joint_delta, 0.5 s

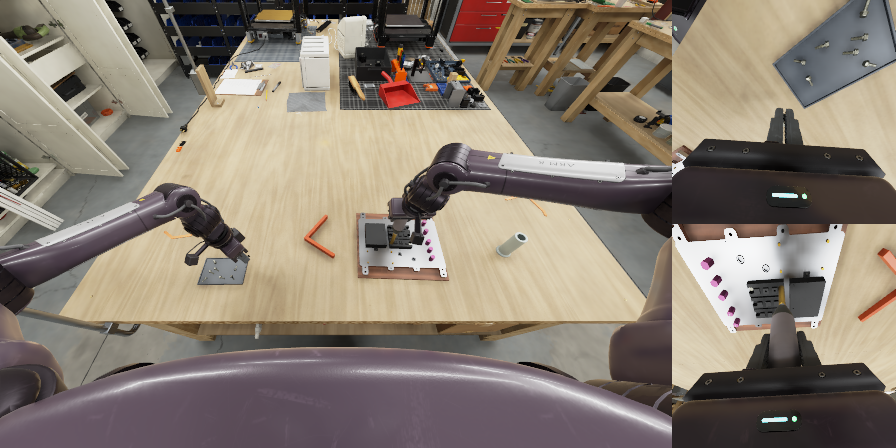R joints 95 48 -111 108 -60 -21 147, 529 -195 175, 38 0 -92, 0 100 0, 36. L joints 57 61 -79 92 -68 -7 76, 448 293 66, 0 -17 -98, 65 75 -13, 3. Torso joints 779. Base. Head 0 55. Camera 127 1 719, 57 0 -82, 0 -100 0

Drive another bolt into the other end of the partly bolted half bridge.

R495498499494505504496464 L508462506481516546383497 B500500500
